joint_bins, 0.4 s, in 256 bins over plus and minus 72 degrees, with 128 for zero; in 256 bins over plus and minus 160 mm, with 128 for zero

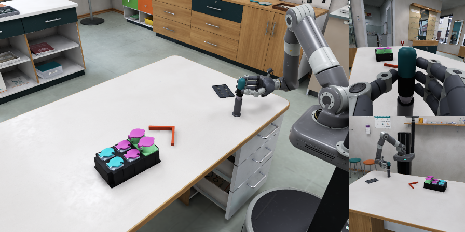R joints 25 48 -18 127 39 131 -132, 503 -35 161, 54 84 0, 84 -54 0, 31, tips 0 -29 176, 30 25 179, 0 26 179, -30 26 179. Torso joints 679. Base. Camera -129 1197 915, 55 -61 -57, -74 -67 1

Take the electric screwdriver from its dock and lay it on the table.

128 128 128 128 128 128 128 25 128 137 124 128 122 126 128 123 126 128 122 126 128 128 128 128
